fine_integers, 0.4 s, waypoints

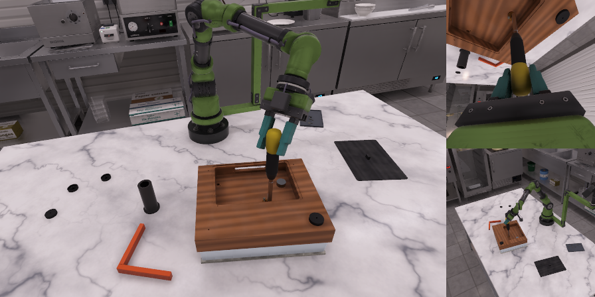R 499 69 252, 37 -44 -82, 76 65 0, 38. Camera 941 -127 592, -80 16 -58, 23 97 -5
49946,6864,25195,10783,23264,-3461,3809

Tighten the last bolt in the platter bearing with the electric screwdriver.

49541,6313,27047,10773,23256,-3486,0
